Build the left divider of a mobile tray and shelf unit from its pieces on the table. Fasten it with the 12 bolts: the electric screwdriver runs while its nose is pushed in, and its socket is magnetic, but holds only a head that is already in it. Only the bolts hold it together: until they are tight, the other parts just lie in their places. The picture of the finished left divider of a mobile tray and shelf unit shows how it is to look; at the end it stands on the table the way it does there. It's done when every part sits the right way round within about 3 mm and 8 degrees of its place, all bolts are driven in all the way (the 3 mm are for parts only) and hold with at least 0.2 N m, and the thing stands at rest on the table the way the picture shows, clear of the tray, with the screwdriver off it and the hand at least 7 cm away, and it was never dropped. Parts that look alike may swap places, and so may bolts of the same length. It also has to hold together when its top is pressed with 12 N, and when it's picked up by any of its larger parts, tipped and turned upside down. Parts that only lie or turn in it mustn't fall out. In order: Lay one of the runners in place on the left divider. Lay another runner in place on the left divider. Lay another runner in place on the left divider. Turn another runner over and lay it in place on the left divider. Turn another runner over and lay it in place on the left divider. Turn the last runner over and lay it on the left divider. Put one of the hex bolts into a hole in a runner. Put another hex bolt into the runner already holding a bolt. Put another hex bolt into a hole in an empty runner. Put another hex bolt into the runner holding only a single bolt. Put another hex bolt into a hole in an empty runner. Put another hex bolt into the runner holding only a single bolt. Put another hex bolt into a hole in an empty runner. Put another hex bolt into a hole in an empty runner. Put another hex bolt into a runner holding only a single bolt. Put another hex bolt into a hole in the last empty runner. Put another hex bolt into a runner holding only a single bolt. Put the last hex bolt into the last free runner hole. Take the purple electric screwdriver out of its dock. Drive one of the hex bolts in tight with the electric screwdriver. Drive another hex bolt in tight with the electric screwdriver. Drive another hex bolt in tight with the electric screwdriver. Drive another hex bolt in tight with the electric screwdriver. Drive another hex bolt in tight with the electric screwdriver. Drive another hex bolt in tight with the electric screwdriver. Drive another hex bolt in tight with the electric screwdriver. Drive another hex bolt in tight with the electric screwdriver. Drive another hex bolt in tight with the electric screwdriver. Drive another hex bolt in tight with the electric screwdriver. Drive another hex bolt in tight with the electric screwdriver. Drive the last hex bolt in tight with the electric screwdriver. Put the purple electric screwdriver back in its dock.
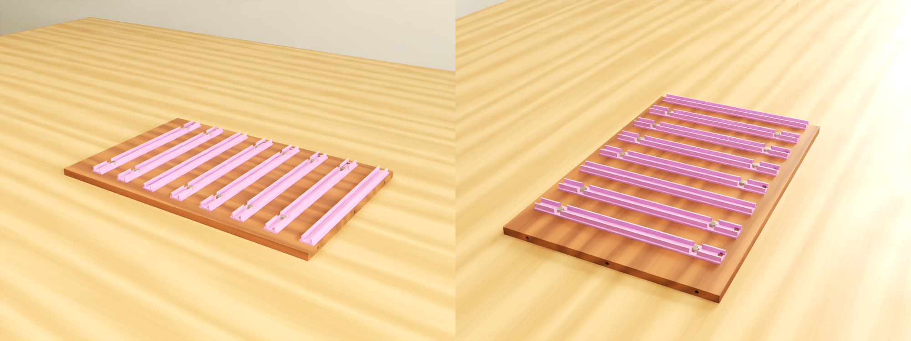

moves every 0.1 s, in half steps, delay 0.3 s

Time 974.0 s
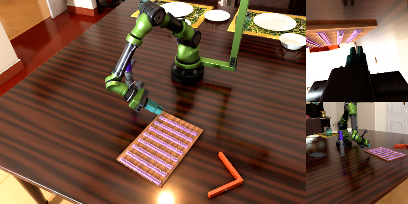C543 R503692442585549479524500597005e498602480

R504510500
R502504500
R500502500500500500500
hold
hold
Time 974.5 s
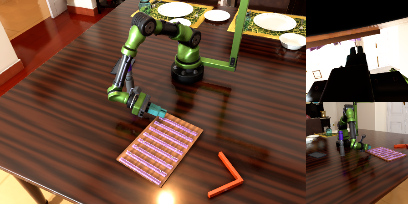C543 R507696441591532474527500596005e489612480

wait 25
R502502500
R502504498
R502504498
R502504500
R500506500
R500506500
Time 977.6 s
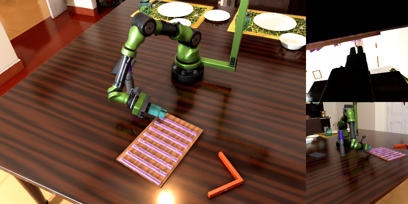C543 R507696441591532474527500596005e489612479

R500506500
hold
R500504500
hold
R500500500
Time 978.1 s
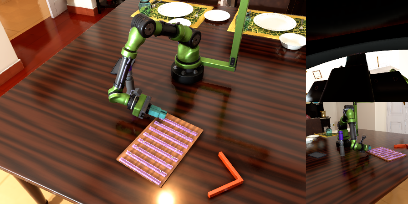C543 R507697441591532474527500596005e488613479

hold
hold
hold
hold
hold
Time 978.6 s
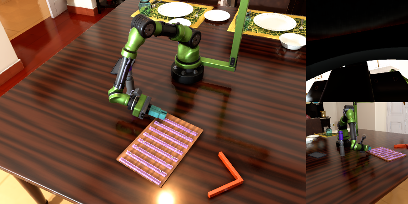C543 R507698441591532474527500596005e488613479

hold
hold
hold
R500502500
R498504500
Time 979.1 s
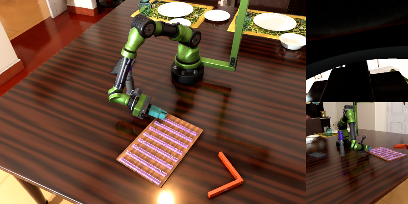C543 R507698441591532474527500596005e488613479

R498506500
R498506500
R500504500
hold
hold
hold
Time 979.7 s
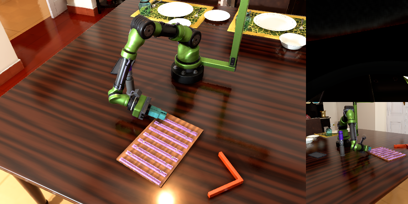C543 R507699441591531474527500596005e488614479

hold
hold
hold
hold
hold
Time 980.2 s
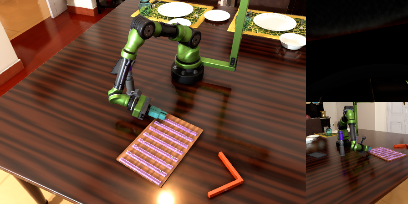C543 R507699441591531474527500596005e488614479

hold
hold
hold
R500502500
R500500500
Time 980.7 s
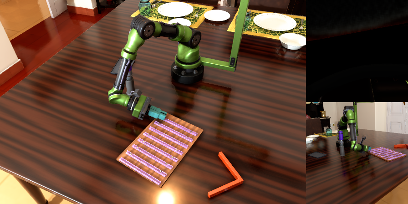C543 R507699441591531474527500596005e488614479

hold
hold
hold
hold
hold
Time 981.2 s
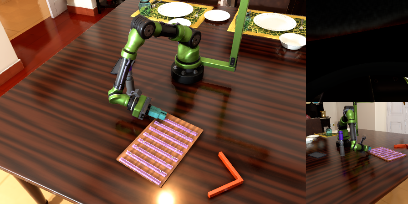C543 R507699441591531474527500596005e488614479

R500500498500500500514
R500500498500500500509
hold
hold
hold
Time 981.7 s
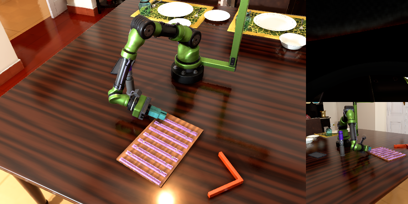C543 R507699441591531474527500596005e488614479

R500496500500500500504
R500490500500500500514
R500486502
R500486502
R500492500
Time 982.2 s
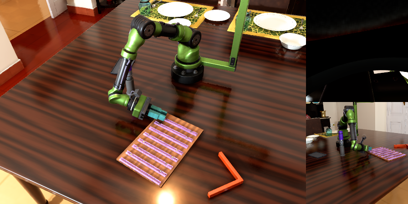C543 R507698441591531474527500596015e488614479

hold
hold
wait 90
R500496500
R500490502500498502500
R500482502502490506500
